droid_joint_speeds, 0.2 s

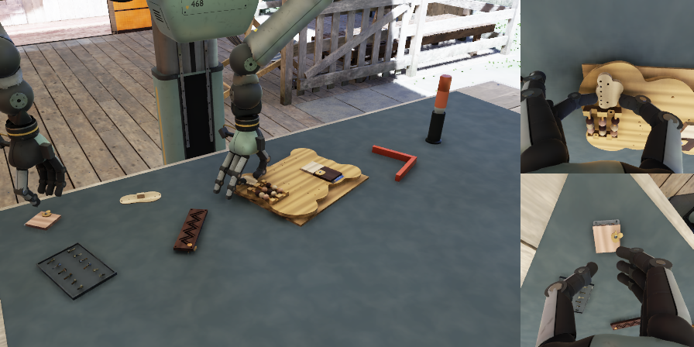R joints 65 96 -87 109 -69 -3 -30, 326 -545 84, -1 2 -100, -68 74 2, 28, tips 0 -24 145, 23 22 146, 0 22 146, -23 22 146. L joints 92 -6 -124 94 -55 -5 114, 430 -71 27, 8 -2 -100, -25 97 -4, 28, tips 0 25 129, 23 -90 139, 0 -20 130, -23 -90 138. Torso joints 743. Base. Camera 1340 -570 644, -75 44 -50, 51 86 0

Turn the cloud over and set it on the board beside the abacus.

[0.00, 0.00, 0.00, 0.00, 0.00, 0.00, 0.00, 0.78, 0.000, 0.000, 0.000, 0.000, 0.000, 0.000, 0.000, 0.000, 0.000, 0.000, 0.000, 0.000, 0.00, 0.00, 0.00, 0.00, 0.00, 0.00, 0.00, 0.90, 0.000, 0.000, 0.000, 0.000, 0.000, 0.000, 0.000, 0.000, 0.000, 0.000, 0.000, 0.000, 0.000, 0.000, 0.000, 0.00]
